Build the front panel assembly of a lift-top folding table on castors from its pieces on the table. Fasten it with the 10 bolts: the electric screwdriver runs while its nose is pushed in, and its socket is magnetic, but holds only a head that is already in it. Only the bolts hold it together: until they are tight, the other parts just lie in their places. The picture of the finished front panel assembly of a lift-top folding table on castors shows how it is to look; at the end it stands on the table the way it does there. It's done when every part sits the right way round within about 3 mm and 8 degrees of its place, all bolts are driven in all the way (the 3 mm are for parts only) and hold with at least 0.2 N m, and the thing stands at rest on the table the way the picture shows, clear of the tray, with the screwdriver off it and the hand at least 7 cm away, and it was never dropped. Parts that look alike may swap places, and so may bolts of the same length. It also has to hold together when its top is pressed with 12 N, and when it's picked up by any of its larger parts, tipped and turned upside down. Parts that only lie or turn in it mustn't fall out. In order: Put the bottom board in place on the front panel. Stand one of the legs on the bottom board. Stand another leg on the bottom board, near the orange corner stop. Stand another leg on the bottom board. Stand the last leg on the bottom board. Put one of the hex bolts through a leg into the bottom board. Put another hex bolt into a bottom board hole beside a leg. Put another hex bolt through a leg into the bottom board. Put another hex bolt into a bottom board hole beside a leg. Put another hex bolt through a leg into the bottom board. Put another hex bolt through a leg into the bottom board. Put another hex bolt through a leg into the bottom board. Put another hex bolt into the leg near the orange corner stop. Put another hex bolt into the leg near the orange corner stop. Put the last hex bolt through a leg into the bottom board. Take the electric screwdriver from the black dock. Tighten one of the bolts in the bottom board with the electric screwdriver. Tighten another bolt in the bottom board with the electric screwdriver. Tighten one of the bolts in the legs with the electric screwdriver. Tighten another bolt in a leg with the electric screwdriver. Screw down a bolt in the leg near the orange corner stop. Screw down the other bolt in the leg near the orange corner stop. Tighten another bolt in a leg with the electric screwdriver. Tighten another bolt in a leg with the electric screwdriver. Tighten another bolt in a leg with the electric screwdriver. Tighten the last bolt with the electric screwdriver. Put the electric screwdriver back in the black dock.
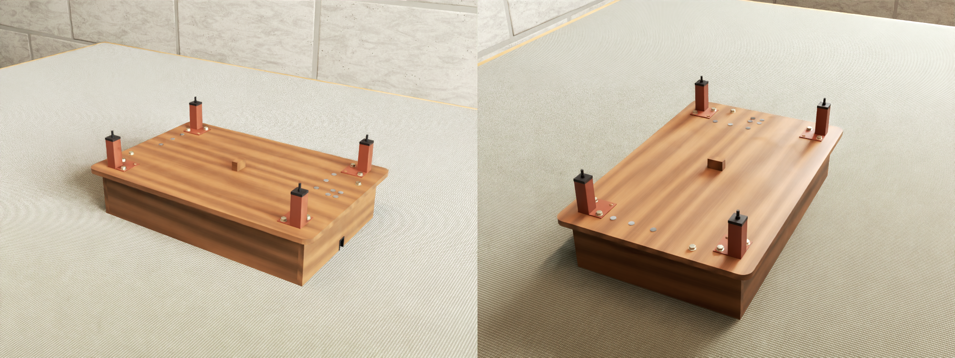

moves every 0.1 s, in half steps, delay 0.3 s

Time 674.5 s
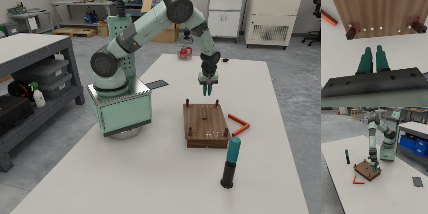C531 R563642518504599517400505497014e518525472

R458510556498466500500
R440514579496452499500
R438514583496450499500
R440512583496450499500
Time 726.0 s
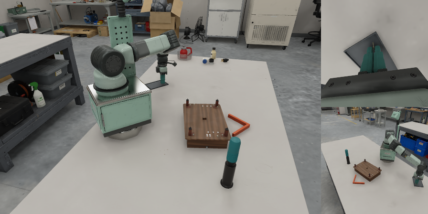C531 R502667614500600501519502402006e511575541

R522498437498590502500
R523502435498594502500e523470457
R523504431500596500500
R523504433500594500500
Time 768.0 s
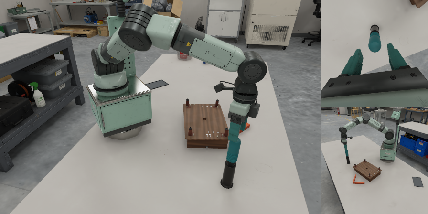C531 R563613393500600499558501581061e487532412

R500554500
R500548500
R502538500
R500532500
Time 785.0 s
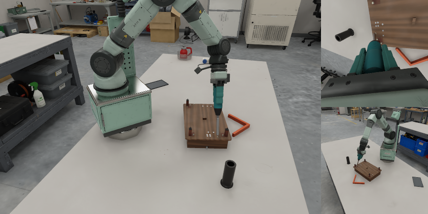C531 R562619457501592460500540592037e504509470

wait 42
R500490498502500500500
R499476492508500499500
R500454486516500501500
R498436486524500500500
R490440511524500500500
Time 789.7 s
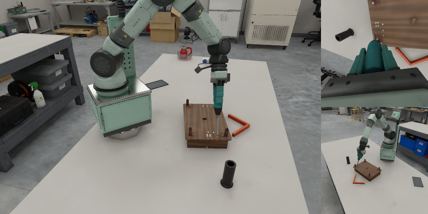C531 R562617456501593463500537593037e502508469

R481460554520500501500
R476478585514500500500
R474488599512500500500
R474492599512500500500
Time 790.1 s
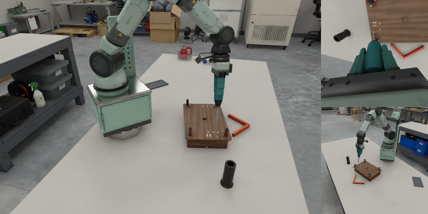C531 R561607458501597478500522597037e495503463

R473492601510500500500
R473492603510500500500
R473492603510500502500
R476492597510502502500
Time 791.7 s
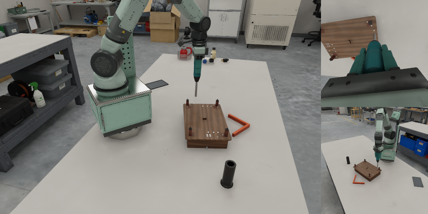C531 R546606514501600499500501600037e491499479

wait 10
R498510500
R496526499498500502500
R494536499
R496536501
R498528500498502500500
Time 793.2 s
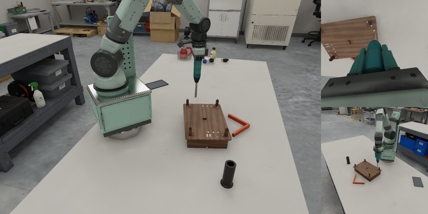C531 R546609514501600499500501600037e493500479

R498518500
R498510500500500500500
R500504500
R500500500
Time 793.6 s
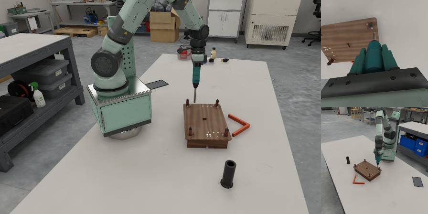C531 R545615514501600497501503600037e496502480

R500500500
hold
hold
hold
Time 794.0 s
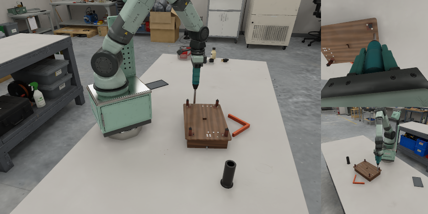C531 R545617514501600498500502600037e497503480

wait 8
R500504500
R500510500
R500512500
R500512500
R498510500
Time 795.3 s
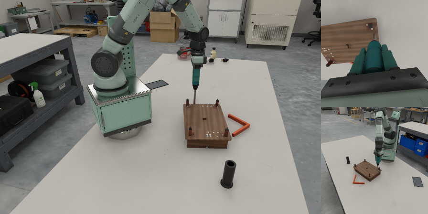C531 R545618514501600498500502600037e497503481

R498510498
hold
R500508498
R500510498
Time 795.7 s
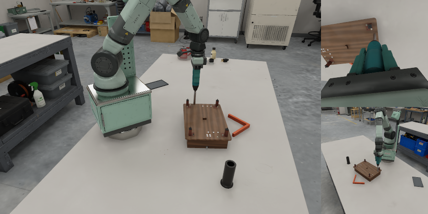C531 R545619514501600498500502600037e498503481

R498510498
R498510498
hold
R498512498
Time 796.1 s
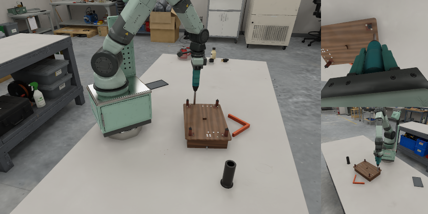C531 R545619514501600498500502600037e498504481

hold
hold
hold
hold
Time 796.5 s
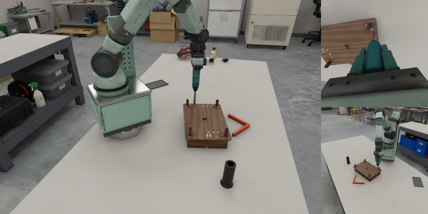C531 R545619514501600498500502600037e498504481

hold
R498512498
hold
hold
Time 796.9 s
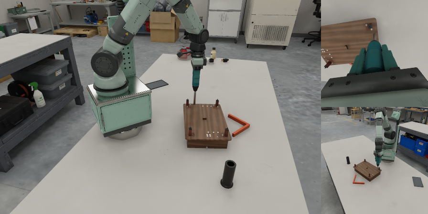C531 R545620514501600498500502600037e498504481

hold
hold
R498512498
hold
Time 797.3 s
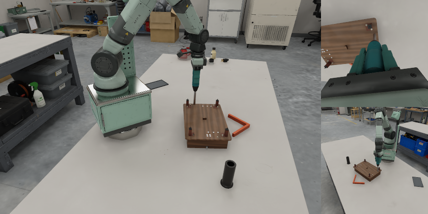C531 R545620514501600498500502600037e498504481

hold
hold
hold
R498512498
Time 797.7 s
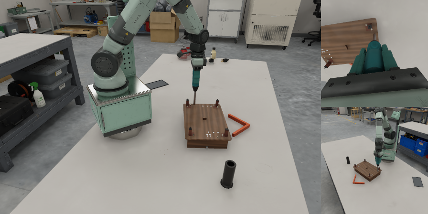C531 R545620514501600498500502600037e498504481

hold
hold
hold
hold
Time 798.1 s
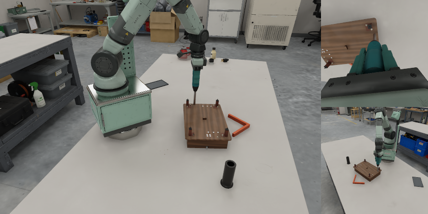C531 R545620514501600498500502600037e499504481

hold
R498512498
hold
hold
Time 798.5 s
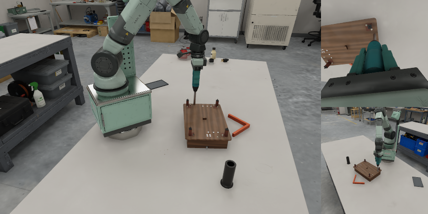C531 R545620514501600498500502600037e499504481

hold
hold
hold
hold
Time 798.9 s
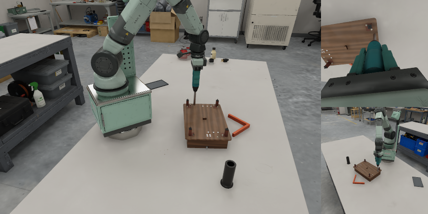C531 R545620514501600498500502600037e499504481

R498512498
hold
hold
hold
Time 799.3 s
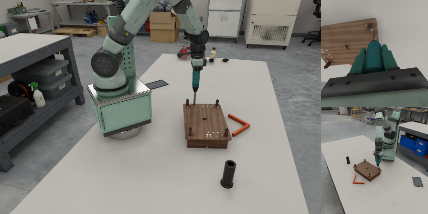C531 R545620514501600498500502600037e499504481

hold
R498510500
hold
hold
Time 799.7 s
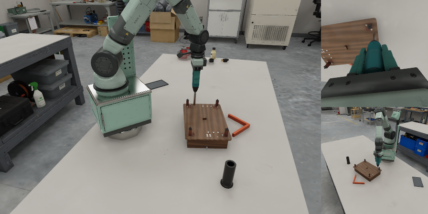C531 R545620514501600498500502600037e499504481

hold
hold
hold
Re495498534
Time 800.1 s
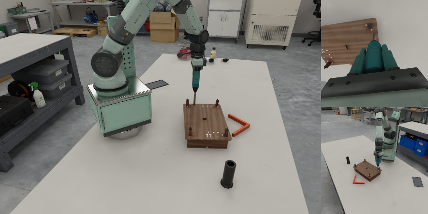C531 R545620514501600498500502600037e499504481

hold
hold
R498510498
R499502496502500500500
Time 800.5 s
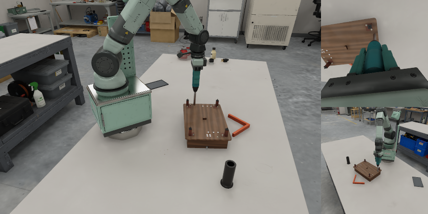C531 R545620514501600498500502600037e497503485

R498496489506498501500
R499498480514498500500
R499504469522500500500
R498508461528502501500
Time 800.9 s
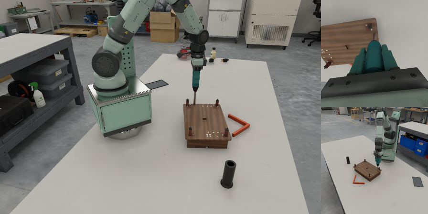C531 R545620513501600501500499600037e497503483

R499510459530500501500
R499512457530500501500
R498512463526500500500
R498510473518500501500
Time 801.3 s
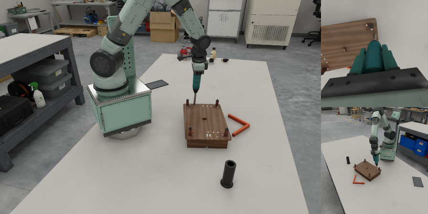C531 R545620505501597523500477597037e496503465

R498506486510500502500
R499498494
R498492498
R499486504496500499500
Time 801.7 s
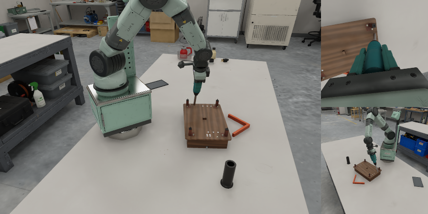C531 R545622500501592538500462592037e496508451

R501482504496500499500
hold
R500494500
hold
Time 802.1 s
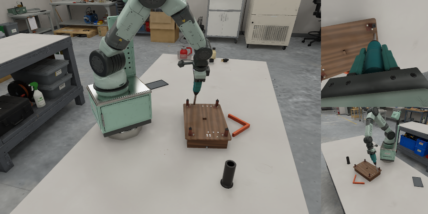C531 R545620500501593536500464593037e495506452

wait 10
R501492504498500500500
R500476510492500501500
R497456516484500499500
R494440525474500500500
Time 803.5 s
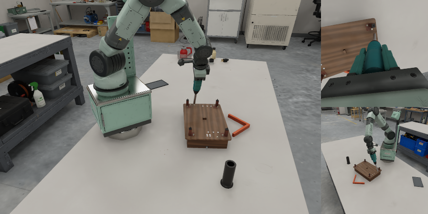C531 R545619500501593536500464593037e495506452

R485440530467500501500
R468462521467500501500
R461480514472500499500
R468492507480500499500
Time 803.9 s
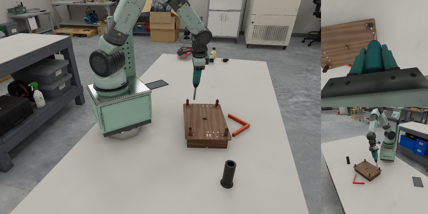C531 R543608505500598518500482598037e487497468

R479496505486500500500
R489498502492500501500
R494498501
R496498501
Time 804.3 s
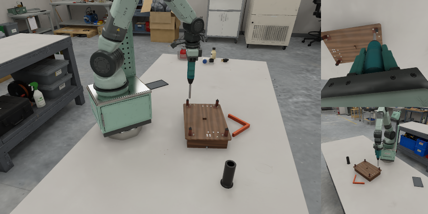C531 R537605507501600501500499600037e482494477

hold
R498498500498500500500
hold
hold
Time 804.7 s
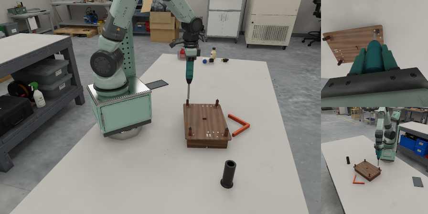C531 R536605508501600500500500600037e481494478

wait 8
R500500500
R500512500502500500500
R498528500
R498536498502500502500
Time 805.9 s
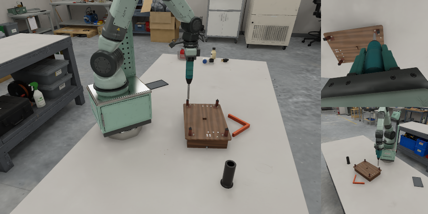C531 R536606507501600499500501600037e481494478

R500538500
R500530500
R500518500
R500508500
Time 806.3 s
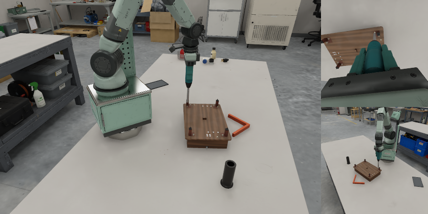C531 R535613507500600500500500600037e487496478

R500504500
R500502500
R500500500
hold
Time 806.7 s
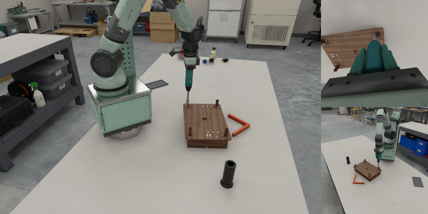C531 R535616507500600500500500600037e489498478

R500498500
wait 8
R500500500
R500506500
R500510500
R500512500
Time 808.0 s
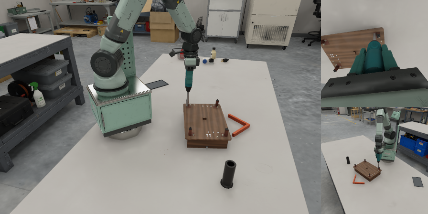C531 R535617507500600500500500600037e489498478

hold
R500508500
hold
R500508500
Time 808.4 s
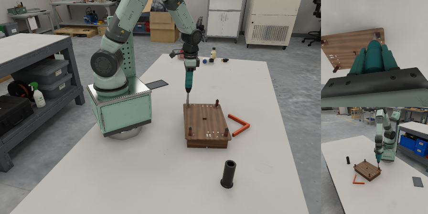C531 R535618507499600500500500600037e491498478

R500508500
R500510500
hold
hold
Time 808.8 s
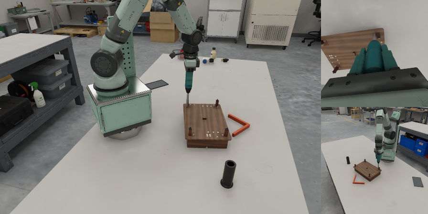C531 R535619507499600500500500600037e491499478

R500510500
hold
hold
hold
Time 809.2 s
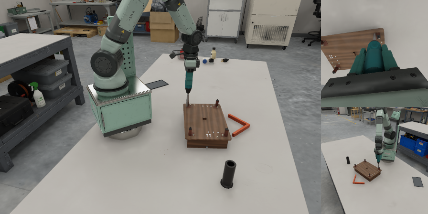C531 R535619507499600500500500600037e491499478

R498510500
hold
R500510500
hold
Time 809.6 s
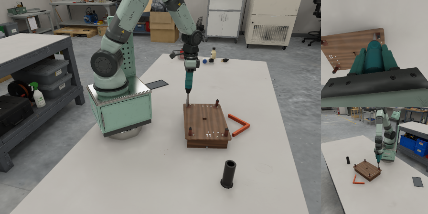C531 R535619507499600500500500600037e491499478

R500510500
hold
hold
R500512500
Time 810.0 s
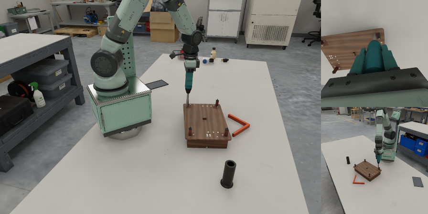C531 R535619507499600500500500600037e492499478

hold
R498510498
hold
R500510500
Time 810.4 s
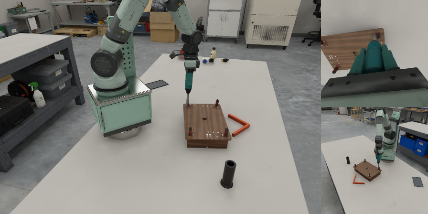C531 R535619508499600500500500600037e492499478

hold
R500510500
hold
hold
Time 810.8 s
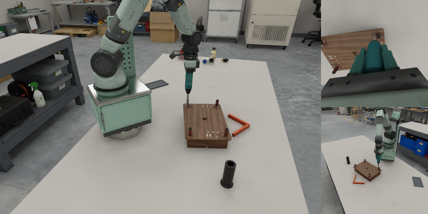C531 R535620507499600500500500600037e492499478

hold
R500510500
hold
hold
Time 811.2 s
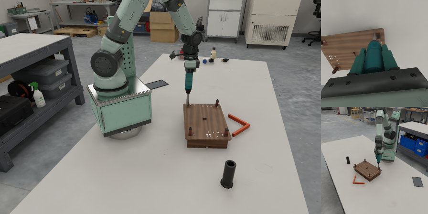C531 R535620507499600500500500600037e492499478

R500510500
hold
hold
R500510498
